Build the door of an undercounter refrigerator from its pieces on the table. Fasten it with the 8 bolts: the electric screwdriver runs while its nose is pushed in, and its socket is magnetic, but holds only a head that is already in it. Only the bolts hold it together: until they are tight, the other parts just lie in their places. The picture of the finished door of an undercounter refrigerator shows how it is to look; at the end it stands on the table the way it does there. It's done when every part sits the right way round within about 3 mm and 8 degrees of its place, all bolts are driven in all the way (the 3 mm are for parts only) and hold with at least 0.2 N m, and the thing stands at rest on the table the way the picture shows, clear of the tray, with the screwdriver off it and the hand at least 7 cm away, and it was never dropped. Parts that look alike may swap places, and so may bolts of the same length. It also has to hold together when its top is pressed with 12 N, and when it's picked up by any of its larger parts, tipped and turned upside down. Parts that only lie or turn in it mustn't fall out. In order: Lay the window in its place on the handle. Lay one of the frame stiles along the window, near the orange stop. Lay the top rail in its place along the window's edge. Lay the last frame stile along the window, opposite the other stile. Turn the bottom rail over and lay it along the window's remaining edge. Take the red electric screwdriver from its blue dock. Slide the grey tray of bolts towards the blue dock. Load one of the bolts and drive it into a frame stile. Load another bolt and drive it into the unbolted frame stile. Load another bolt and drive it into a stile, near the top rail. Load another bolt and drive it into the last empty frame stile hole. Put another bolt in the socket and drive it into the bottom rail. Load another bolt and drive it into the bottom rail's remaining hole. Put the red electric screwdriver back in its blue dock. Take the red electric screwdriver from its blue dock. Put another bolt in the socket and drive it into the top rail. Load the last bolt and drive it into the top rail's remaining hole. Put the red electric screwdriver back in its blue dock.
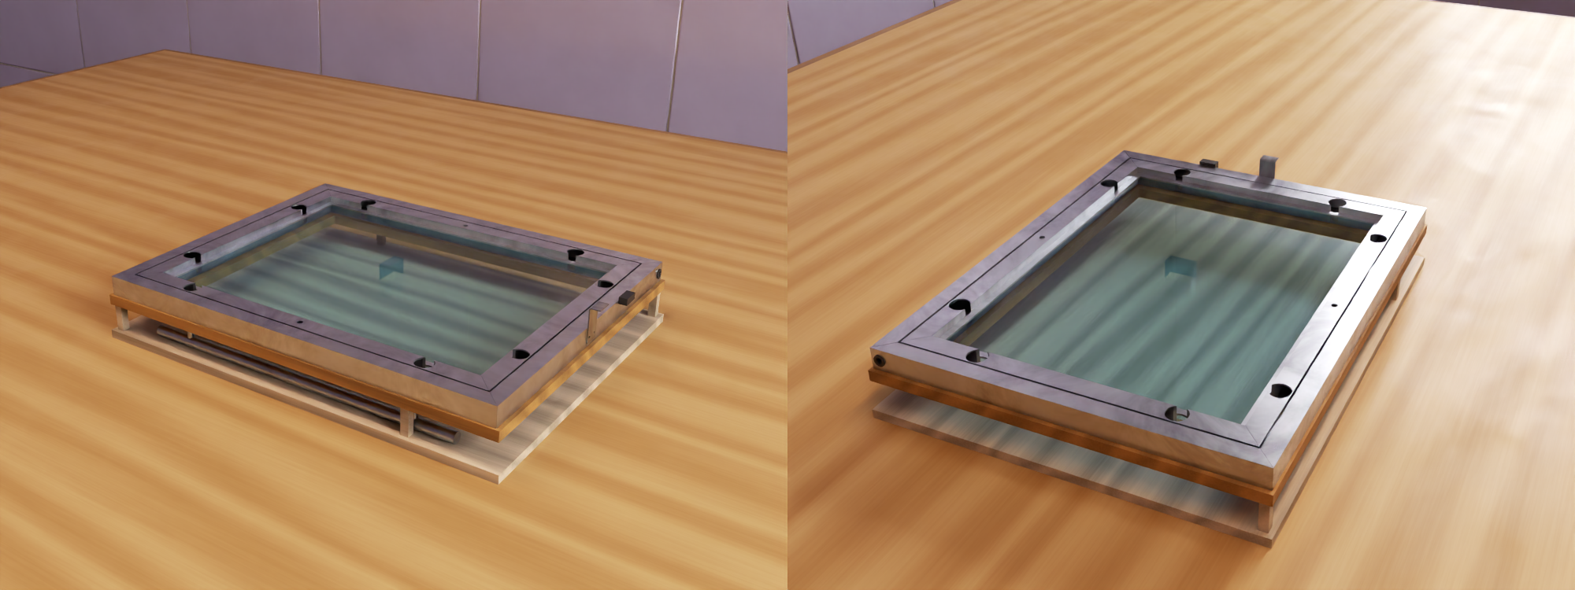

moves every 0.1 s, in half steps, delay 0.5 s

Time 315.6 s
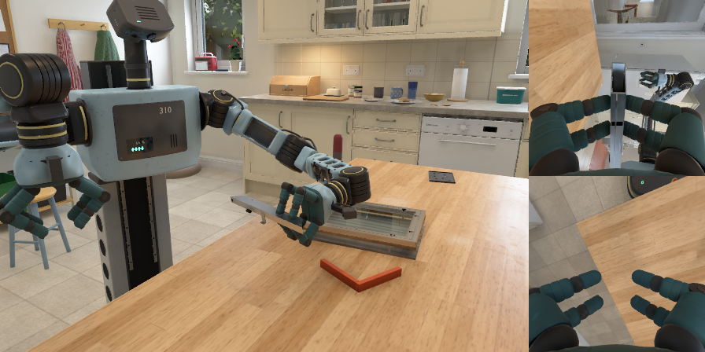C516 R426562384500600501579499561032t519475609i519524609m481525609r481475610e361531418 L508578431422516439488401489008t519513607i519488606m481487606r481512606e522567535

L505510506523518469500
L504514507526522458500
L503516505529524450500
L503518505529526446500
L503520505528528444500e481430438
L504524507526528443500
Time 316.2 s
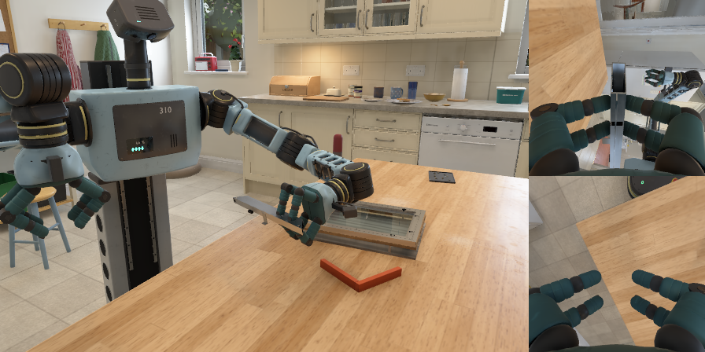C516 R426562384500600501579499561032t519475609i519524609m481525609r481475610e361531418 L508579431421524444481403485008t519513607i519488606m481487606r481512606e522565534

L504526507525528441500
L502530508522526440500
L501532506519526439500
L501538506515526439500
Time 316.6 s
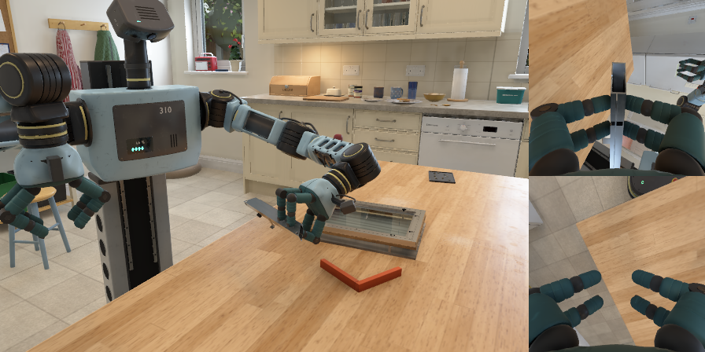C516 R426562384500600501579499561032t519475609i519524609m481525609r481475610e361531418 L509583432425554462452416475008t519513607i519488606m481487606r481512606e522556526

L502540508512528438500
L501544511510528439500
L501546511508528438500
L501550511506528439500
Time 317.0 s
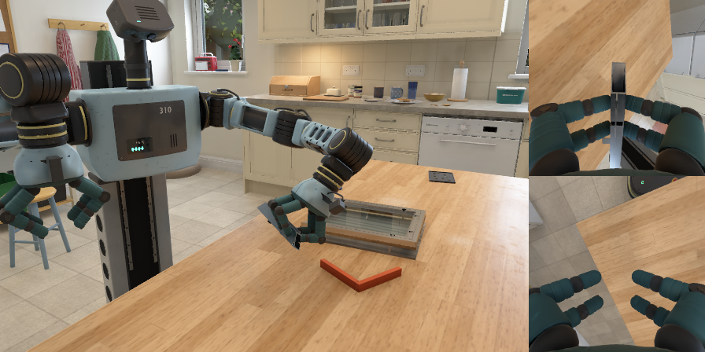C516 R426562384500600501579499561032t519475609i519524609m481525609r481475610e361531418 L510588433444581482423441475008t519513607i519488606m481487606r481512606e518546517

L500554509503528438500e494490492
Re504496500 L501556511499528438500
L503556510497526439500e495496494
L503556512495524445500
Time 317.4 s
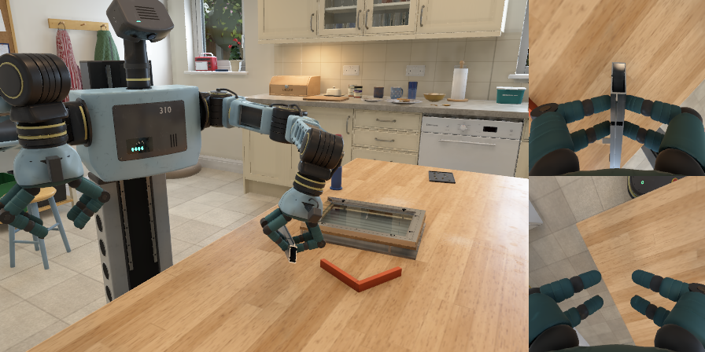C516 R426562384500600501579499561032t519475609i519524609m481525609r481475610e361531418 L512596434474596496405474486008t519513607i519488606m481487606r481512606e515543514

L501558511495522449500
L500554509495518462500
L499548507497512475500
L498542505497508486500
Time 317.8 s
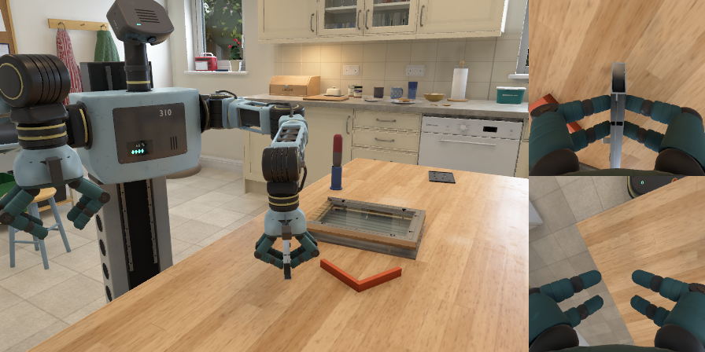C516 R426562384500600501579499561032t519475609i519524609m481525609r481475610e361532418 L513605435510599498401510502008t519513607i519488606m481488606r481512606e515541513

L500536504
L499526503
L499518503
Lr500490492
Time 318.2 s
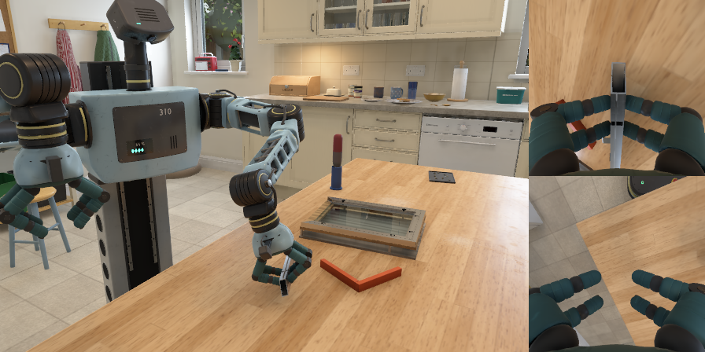C516 R426562384500600501579499561032t519475609i519524609m481525609r481475610e361530418 L514614436537593493408538513008t519513607i519488606m481488606r481512606e514542512

hold
hold
Lr500490493
hold
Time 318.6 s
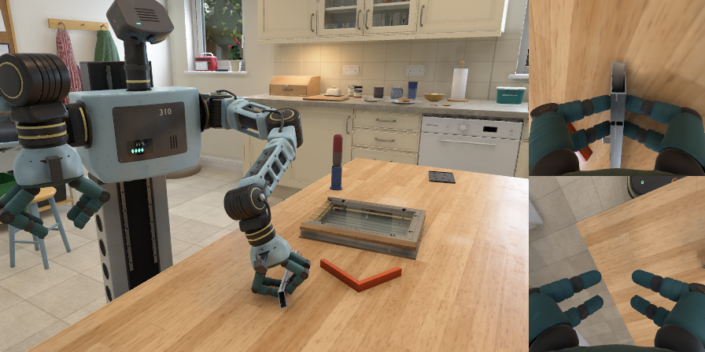C516 R426562384500600501579499561032t519475609i519524609m481525609r481475610e361530418 L514620437541591491410542516008t519513607i519488606m481488606r481512606e513545511

hold
L499498503499500498500t500497498i500505497m500506496r500494496
L496496502501500497500t500499499i500501499m500501499r500499499
L492494502504502498500t500502500i500498500m500498500r500502500
L488494503504502505500t500504500i500496500m500496500r500504500
L487494504503502512500t500501500i500499500m500499500r500501500
L487498506503500516500t500502500i500498500m500498500r500502500
L489498505503500519500t500506501i500493501m500494501r500506501
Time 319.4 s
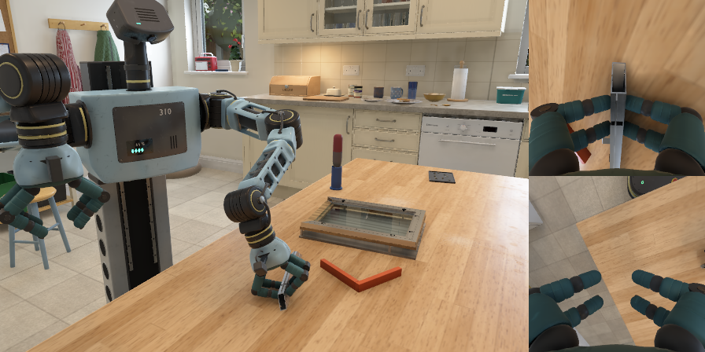C516 R426562384500600501579499561032t519475609i519524609m481525609r481475610e361530418 L513621437541591491411542516008t519513607i519488606m481487606r481512606e512546511

L491500504504500518500m500493501r500508501
L493500504503500516500t500508503i500491503m500492503r500509503
L493498504503500514500m500494502
L494498505502500513500t500504502i500495502m500496502r500505502
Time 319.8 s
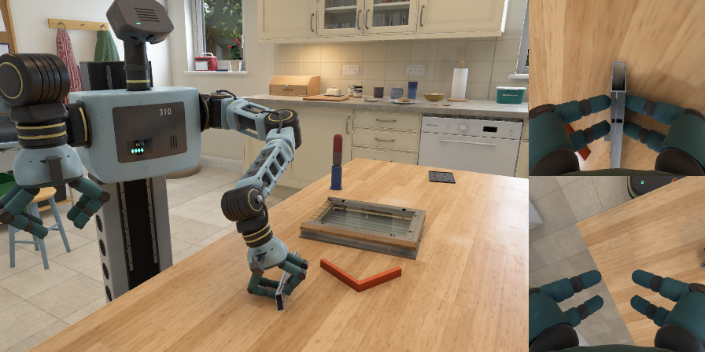C516 R426562384500600501579499561032t519475609i519524609m481525609r481475610e361530418 L512620437539592493410540517014t519516607i519485607m481484607r481515607e512546510

L497494504
hold
hold
hold
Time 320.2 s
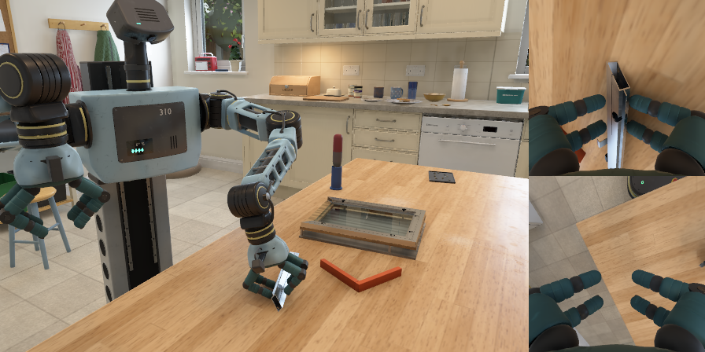C516 R426562384500600501579499561032t519475609i519524609m481525609r481475610e361530418 L510621437530595495406530518027t519522608i519479608m481479608r481521608e513547511

hold
hold
hold
hold
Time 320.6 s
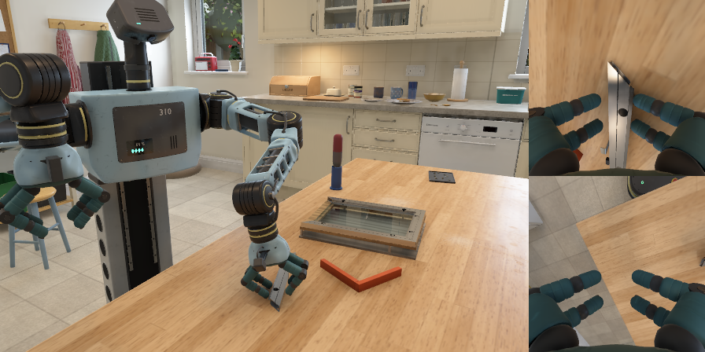C516 R426562384500600501579499561032t519475609i519524609m481525609r481475610e361530418 L509620437525597496405525519035t519526610i519475610m481475610r481525610e513547512

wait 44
Rt500499501i500502501m500501501r500499501 L499498503
R490504503500494500500t500496503i500504503m500503503r500497503 L502486504
R476512501502484499500 L504468507
R450530502507468496500 L517448521501500502500
R424546504511452495500t500499501 L530432539500500504500
R402558505513440494500 L544422554502500508500e548458557
R394562505514432493500e418526529 L551416564503498510500
R390564503515430495500 L554412565503498510500e543456566
R389568501515428495500 L555414567504500509500
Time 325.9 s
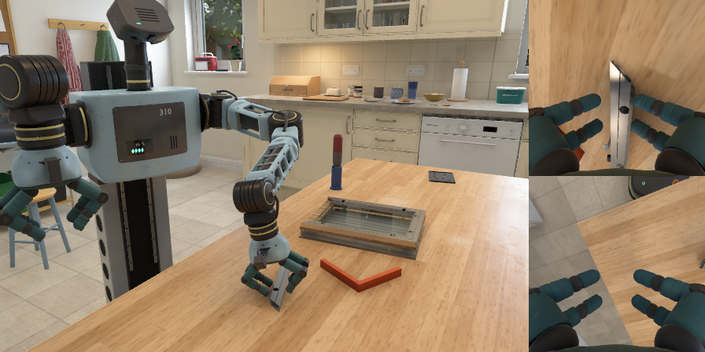C516 R424563384501600501577499564038t519473611i519527611m481527611r481473612e359531419 L509618437525597496405525519035t519526610i519475610m481475610r481525610e514546512

R390568498516428497500 L555410562504500509500
R390568503517428498500 L557410561504500509500
R391566504517428498500 L558412563503500510500
R392566502515428499500 L558412563503500510500
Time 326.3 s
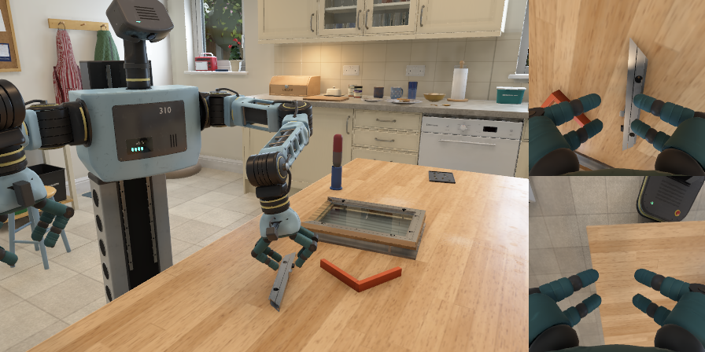C516 R410572384503600508553492584039t519472612i519528612m481528612r481472612e346534422 L515606445521598496404522519035t519526610i519475610m481475610r481525610e521540521

R395564500516430501500 L556412564503500510500
R399560498514434502500 L554414565504500509500
R415548499512446503500 L552414566504500509500e508470547
R438534501508460503500 L552414566504498509500
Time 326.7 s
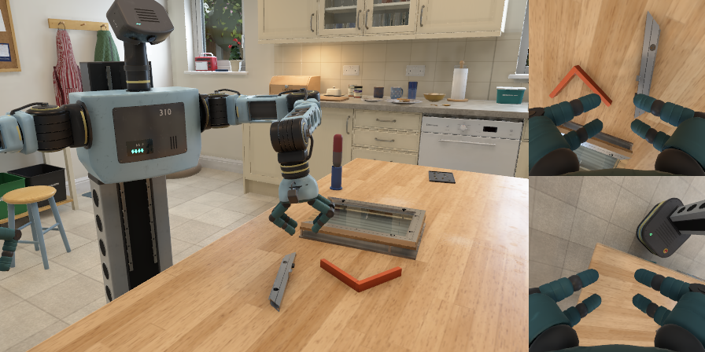C516 R391584384500598519513481597040t519472612i519528612m481528612r481472612e335539428 L525591455516599497403517519035t519526610i519475610m481475610r481525610e528533533

R465518501504476503500 L554412565502498508500
R486508503 L556412564502500508500
L558412563504500507500
L556412564504500509500
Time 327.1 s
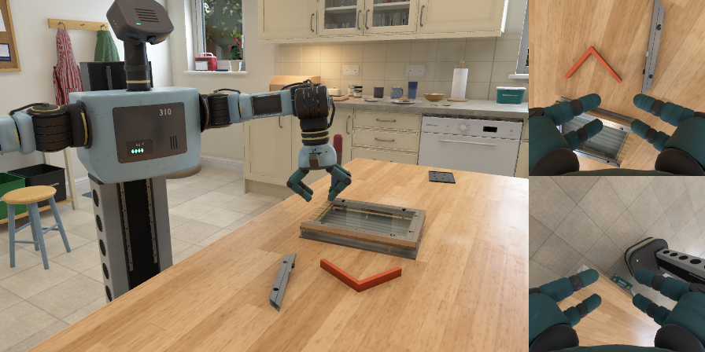C516 R373595385491596527473472592040t519472612i519528612m481528612r481472612e330540432 L534576466511599498402511519035t519526610i519475610m481475610r481525610e531529544

R499498503 L545424556504500507500
L533440544503500505500
L521462530502500504500
hold
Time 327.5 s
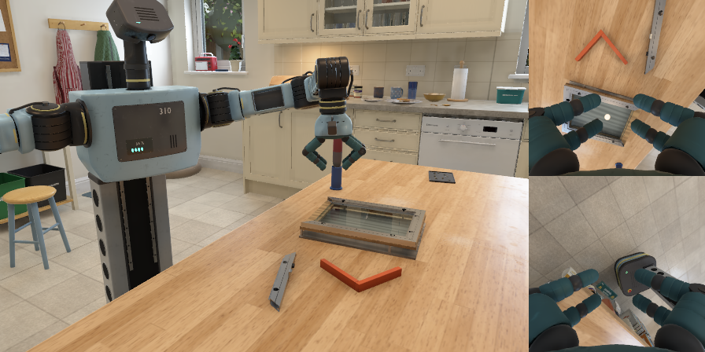C516 R364600384485595528457468584040t519472612i519528612m481528612r481472612e329540433 L543561476506600498402506519035t519526610i519475610m481475610r481525610e532525552

hold
hold
hold
hold
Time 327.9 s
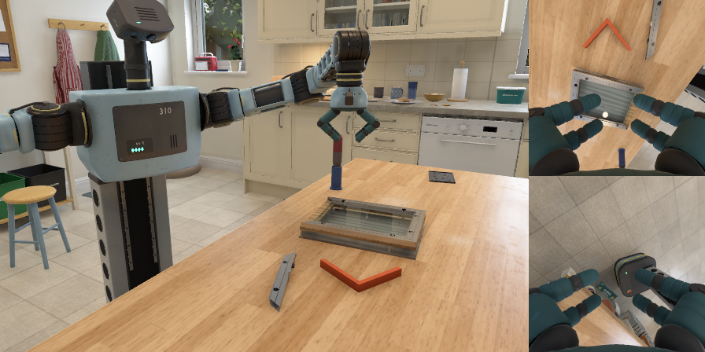C516 R364600385485595528457468584040t519472612i519528612m481528612r481472612e329540433 L551548486501600500402501519035t519526610i519475610m481475610r481526610e531521555

hold
B500502509
B499507525
B497512543
B496515556
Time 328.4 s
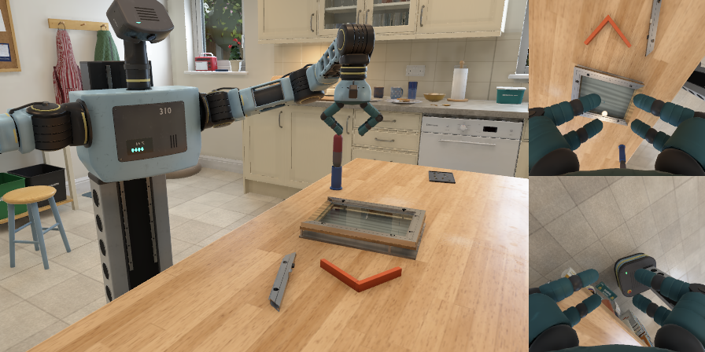C516 R364600385485595528457468584040t519472612i519528612m481528612r481472612e329540433 L552546487501600500402501519035t519526610i519475610m481475610r481525610e531521555

B495517563
B496517563
B496516556
B497512543
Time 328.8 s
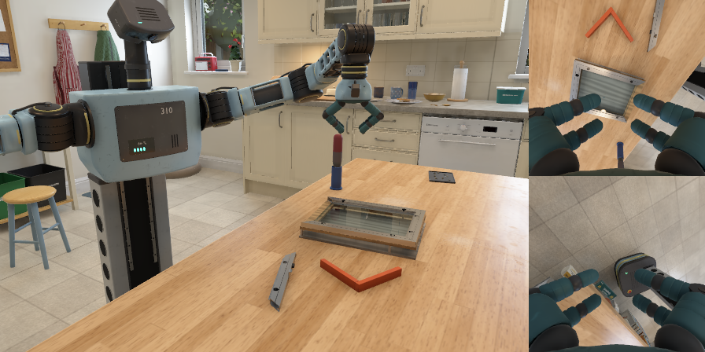C516 R372601383484595527453468582040t519472612i519528612m481528612r481472612e333540431 L555546495501600501401501514035t519526610i519475610m481475610r481525610e531521560

B498507525
B500503513
B501504516
B501509532
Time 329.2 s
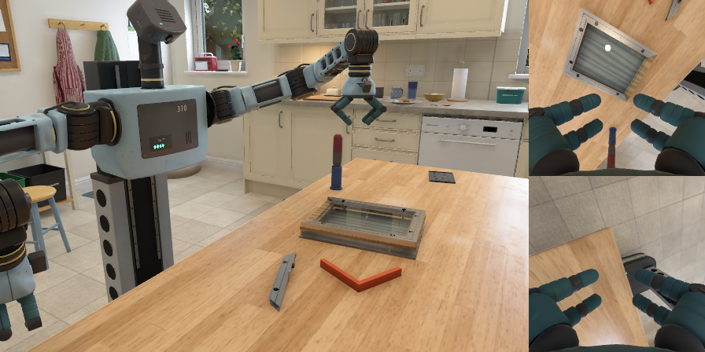C516 R405600387479595524439468572040t519472612i519528612m481528612r481472612e357540426 L565546529501600500400501496035t519526610i519475610m481475610r481525610e529521587

B500514549
B500517560
B501518563
B501517559
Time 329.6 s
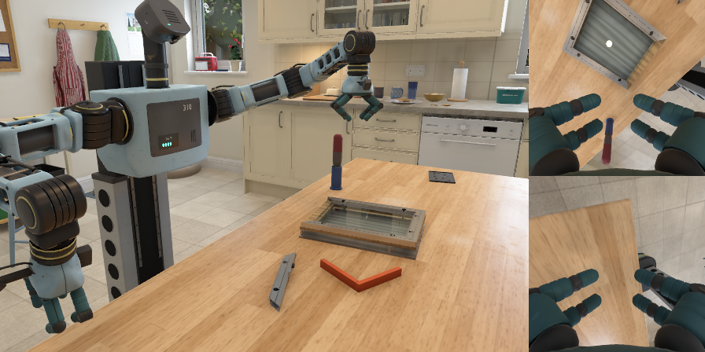C516 R418600389477595522434468568040t519472612i519528612m481528612r481472612e369540424 L567546543501600500401501489035t519526610i519475610m481475610r481525610e526521601

B501514549
B501509533
B500504516
B501503513
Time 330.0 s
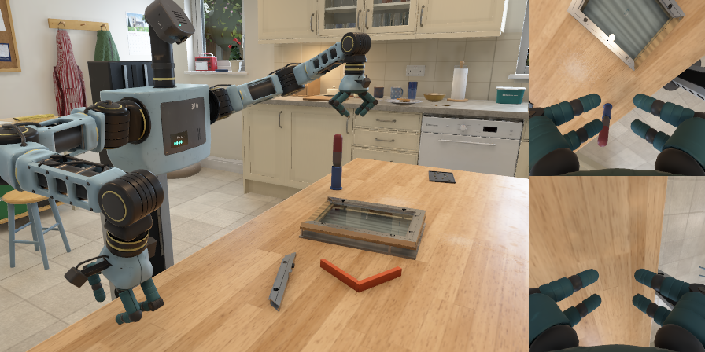C516 R445600396474595518424468557040t519472612i519528612m481528612r481472612e388540424 L569546571500600501403500474035t519526610i519475610m481475610r481525610e521521619

B503507525
B504511543
B505515556
B506517562
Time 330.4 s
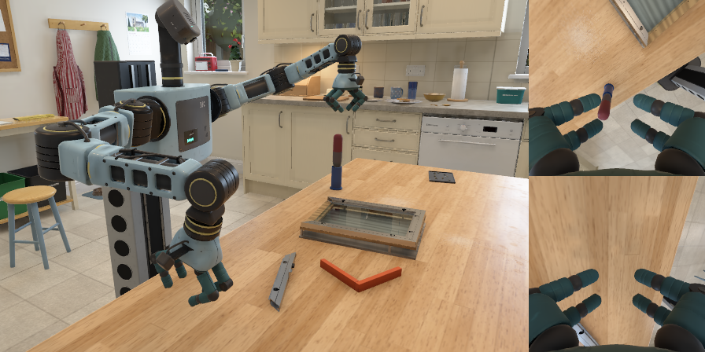C516 R467600406472595515418468547040t519472612i519528612m481528612r481472612e410540426 L568546595500600500407500462035t519526610i519475610m481475610r481525610e513521639

B506517561
B505514554
B504510540
B502506521
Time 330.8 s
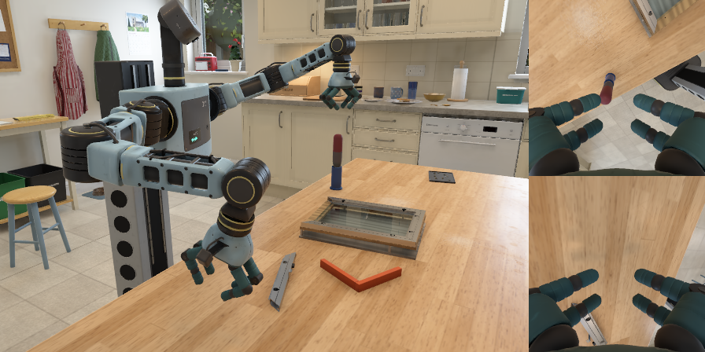C516 R482600412471595513414468539040t519472612i519528612m481528612r481472612e421540428 L566546610500600501411501454035t519526610i519475610m481475610r481525610e509521648

hold
hold
hold
hold
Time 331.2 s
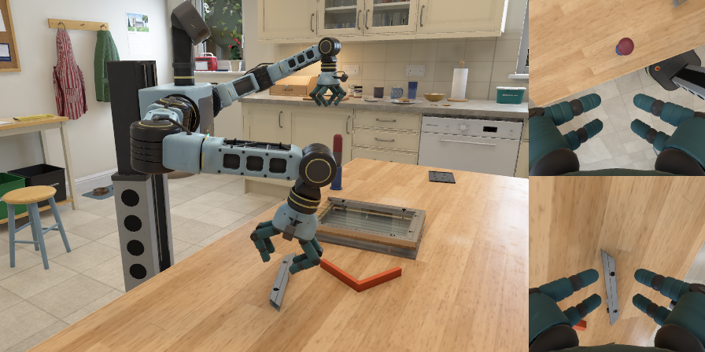C516 R510600432469595507408468524040t519472612i519528612m481528612r481472612e448540436 L559546640500600500420500440035t519526610i519475610m481475610r481525610e495521668

hold
hold
hold
hold
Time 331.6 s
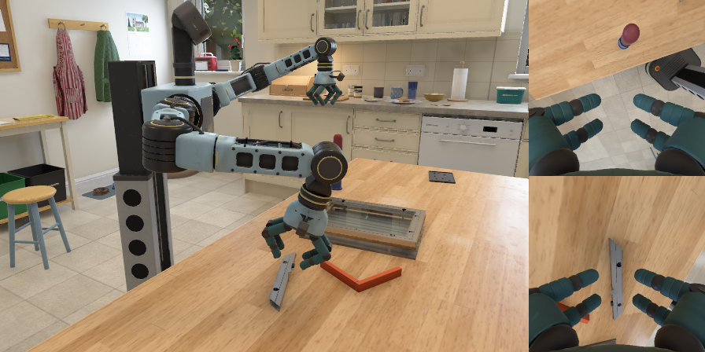C516 R513600434469595507408468522040t519472612i519528612m481528612r481472612e453540439 L557546644500600501422501438035t519526610i519475610m481475610r481526610e492521672

hold
hold
hold
hold
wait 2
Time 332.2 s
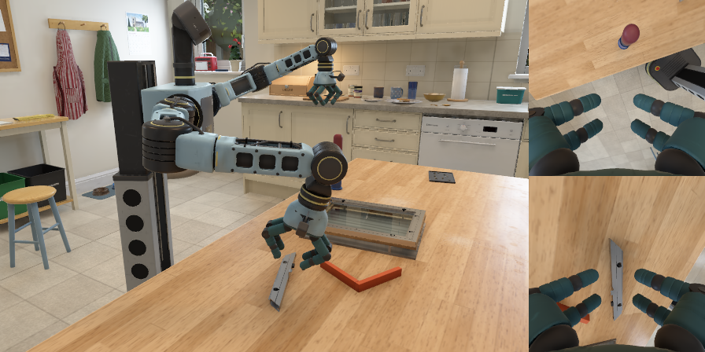C516 R513600434469595507408468522040t519472612i519528612m481528612r481472612e453540439 L557546644500600501422501438035t519526610i519475610m481475610r481525610e492521672

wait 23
R498504505t500503497i500497497m500497497r500502497
R495518522
R493538541r500503498
R491556560t500503499i500496498m500496498r500504498
R492568571502498499500t500501500i500499500m500499500r500501499
R491570573
R490566567i500501501m500501501
R488554548
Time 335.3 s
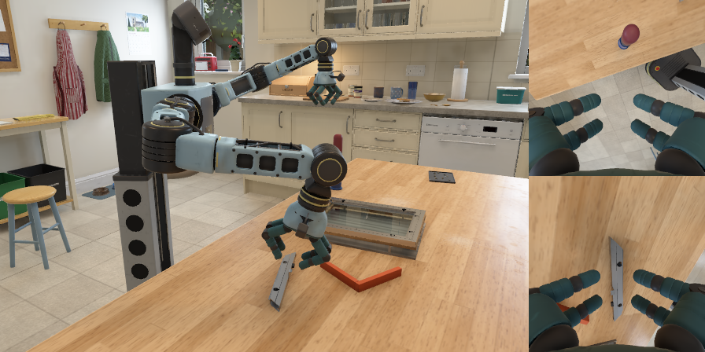C516 R513602436469595506408468522035t519474610i519525610m481525610r481474610e453540439 L557546644500600501422501438035t519526610i519475610m481475610r481526610e492521672

R488544530i500501500m500501500
R487536515
R489528505
R492518502
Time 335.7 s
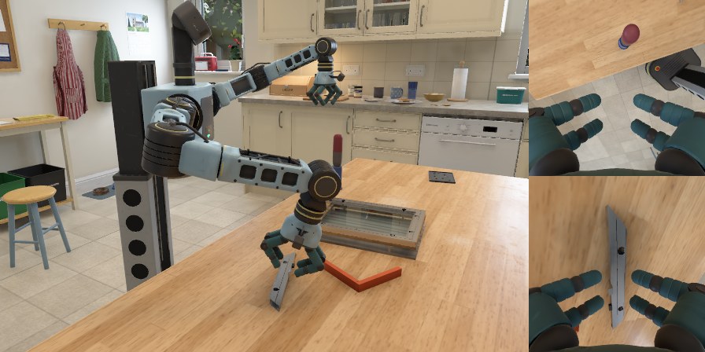C516 R512613447469595506408468521032t519476610i519524609m481524609r481476609e454542439 L557546644500600501422501438035t519526610i519475610m481475610r481525610e492521672

hold
hold
Rt500498501r500499501
hold
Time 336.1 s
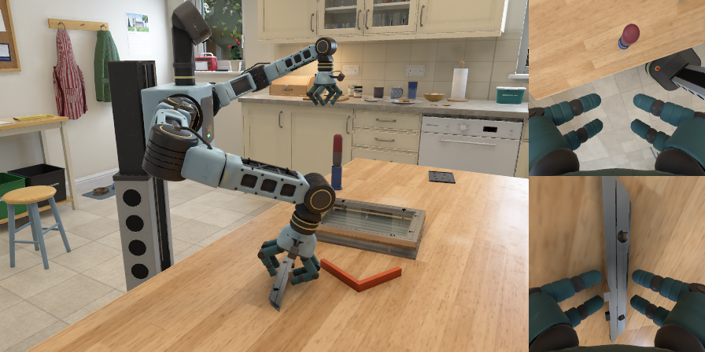C516 R510621453469595507408468521033t519476610i519525609m481525609r481475609e454543439 L557546644500600501422501438035t519526610i519475610m481475610r481525610e492521672

Rr500499502
Rt500497502
Rr500498502
hold
Rr500498502
Rt500497502
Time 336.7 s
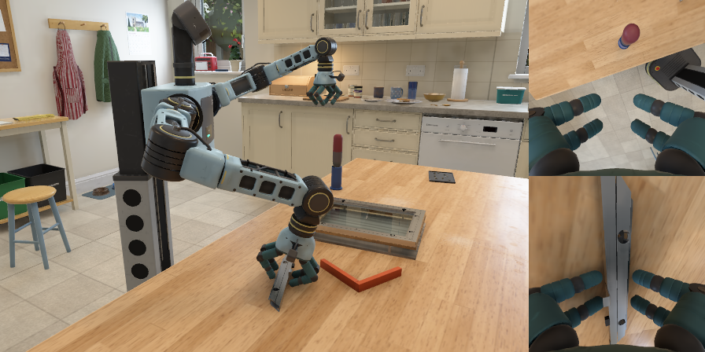C516 R510622453470595507407469521032t519476608i519525609m481525609r481476608e454543439 L557546644500600501422501438035t519526610i519475610m481475610r481526610e492521672

Rt500497503r500498503
Rt500496503r500497503
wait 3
Rt500503501i500495500m500495500r500504501
R498504501t500504500r500504500
Rt500505500i500490500m500490500r500505500
Rt500505500i500495500m500495500r500505500
R496502502t500505500i500495500m500495500r500505500
Rt501500500i500499500m500499500r500501500
Rt500502498i500495497m500495497r500504497
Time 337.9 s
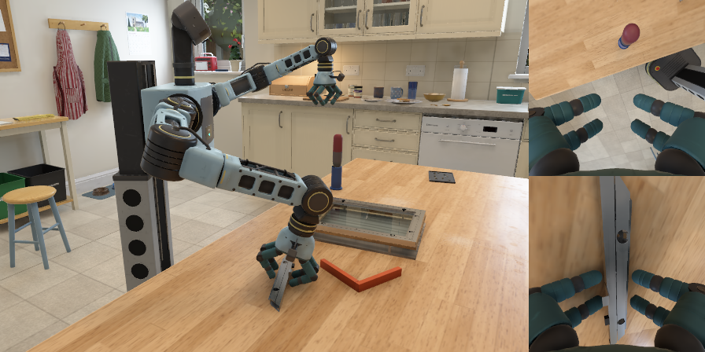C516 R510622453470595507407469521030t518477609i519523609m481523609r481477609e454543439 L557546644500600501422501438035t519526610i519475610m481475610r481525610e492521672

hold
hold
hold
Ri500498500m500498500
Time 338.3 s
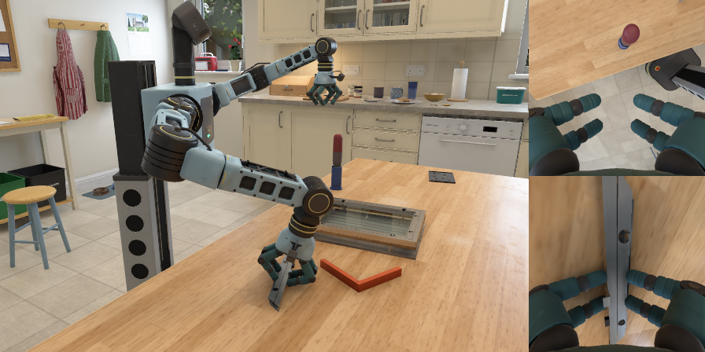C516 R510623453469595507408468521019t519482609i519518610m481517610r481482610e454544439 L557546644500600501422501438035t519526610i519475610m481475610r481525610e492521672

Rt500502499i500497499m500497499r500504498
Rt500503499r500505498
Ri500496499m500496499
Rt500504498i500495498m500495498r500506497
Ri500494498
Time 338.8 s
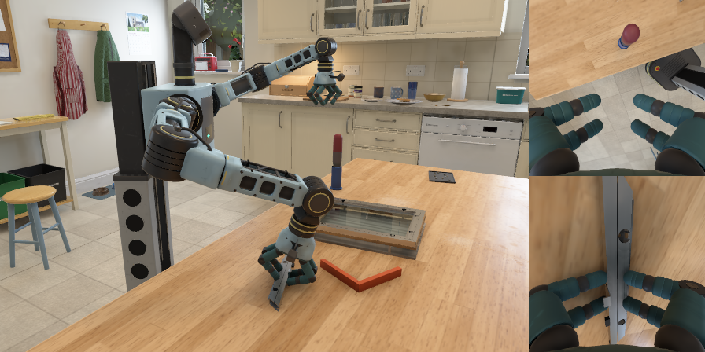C516 R509623453469595507408468521016t519483608i519515607m481515607r481483608e454544439 L557546644500600501422501438035t519526610i519475610m481475610r481526610e492521672

Rt500504498i500494497m500494497r500507496
Ri500493497m500493497r500508496
Rt500505497i500492496m500493496r500508495
Rm500492496r500509495
Ri500491495m500491495r500509494
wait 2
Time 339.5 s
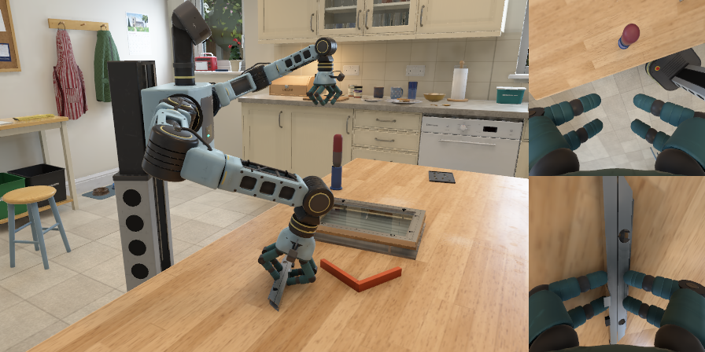C516 R510623453469595507408468521015t518483608i519515608m481515608r481483608e454544439 L557546644500600501422501438035t519526610i519475610m481475610r481525610e492521672

hold
hold
hold
hold
hold
hold
hold
Rt500506497
Ri500492496r500510494
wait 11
R496498500
R496490500
R496472500i500491495
R500450500r500509494
R501432502
R502426504500498500500
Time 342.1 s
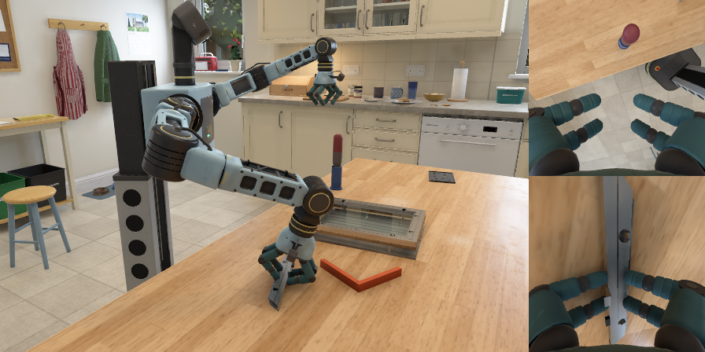C516 R510622453469595507408468521015t518484608i519515608m481515608r481483608e454544439 L557546644500600501422501438035t519526610i519475610m481475610r481525610e492521672

R503432512500490500500
R505442520501482502500m500490493r500508495
R510458529501474502500t500504497i500490493
R513474536499468503500
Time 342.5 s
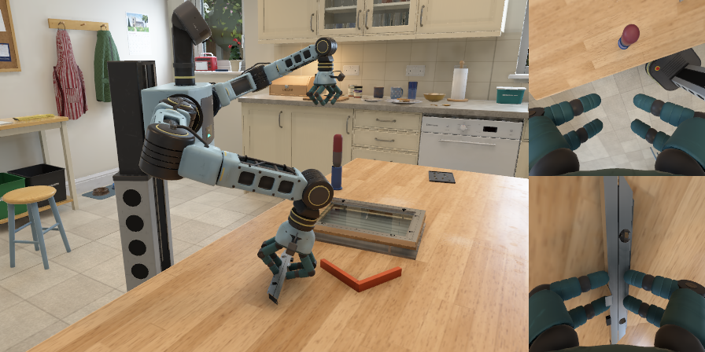C516 R509617453469595507407468521015t518484608i519515609m481515609r481484608e453543439 L557546644500600501422501438035t519526610i519475610m481475610r481525610e492521672

R515486539500466500500
R513492540500464500500
R512494539500466500500
R512492539500466500500
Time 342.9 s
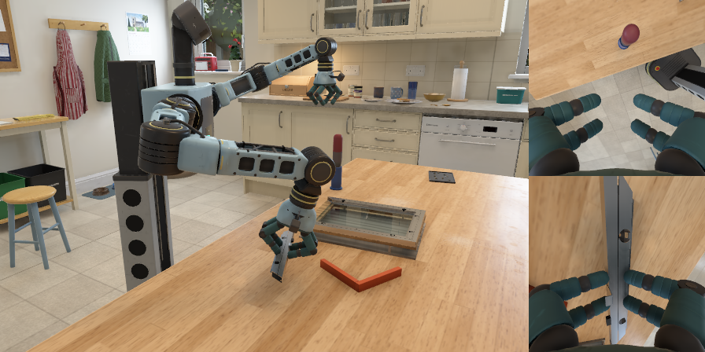C516 R510606455469595505406469515015t518484608i519515609m481515609r481484608e452541438 L557546644500600501422501438035t519526610i519475610m481475610r481526610e492521672

R513492540500466500500
R513492540500466500500
R513492540500466500500
R515492539500466500500t500504498e535500512
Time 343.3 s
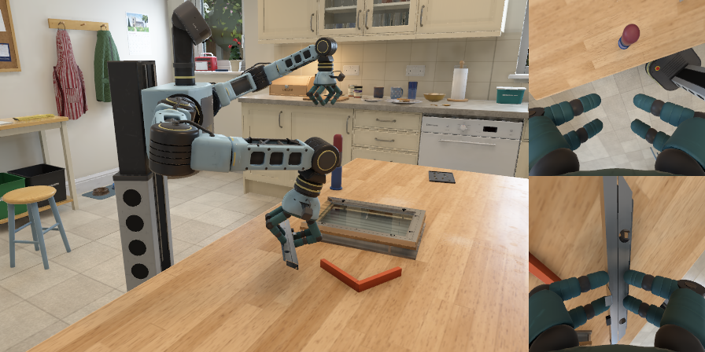C516 R513604461468595498405468496015t518484607i519515609m481515609r481484608e456542439 L557546644500600501422501438035t519526610i519475610m481475610r481525610e492521672

R514494538500466500500
R513494536500466500500
R511496537500466500500
R511494537500466500500
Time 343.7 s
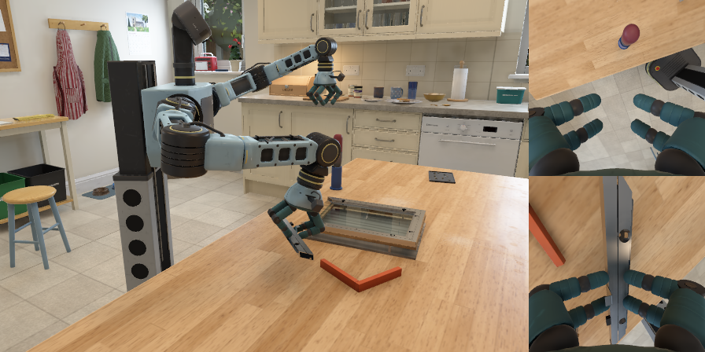C516 R515603468469595491408468477015t518484607i519515609m481515609r481484608e461543441 L557546644500600501422501438035t519526610i519475610m481475610r481526610e492521672

R512494539502464499500r500508496
R515494539502464499500
R514494538500466500500
R514494538500466500500
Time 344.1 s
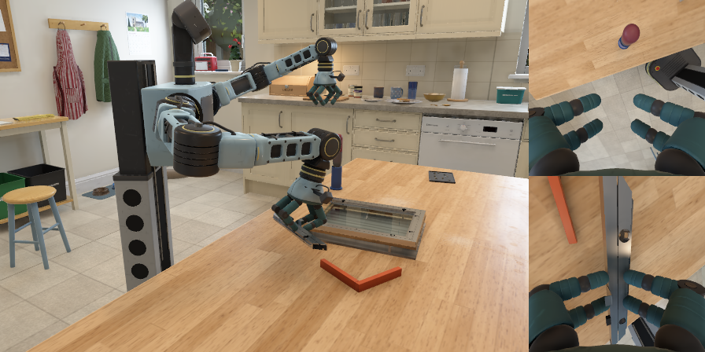C516 R518602474471595485415468459014t518484607i519515609m481515609r481484608e467543443 L557546644500600501422501438035t519526610i519475610m481475610r481526610e492520672

R514494538500466500500m500490492
R514494538500466500500
R513496536500466500500
R513496536500466500500i500490492e528496517
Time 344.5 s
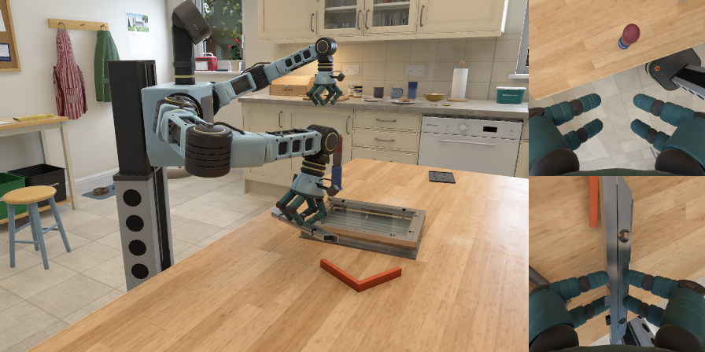C516 R520601480475595480426468441014t518484608i519515609m481515609r481484608e472544445 L557546644500600501422501438035t519526610i519475610m481475610r481526610e492520672

R513496536501466497500
R513498536501466497500
R512498539500466500500
R512498539500466500500
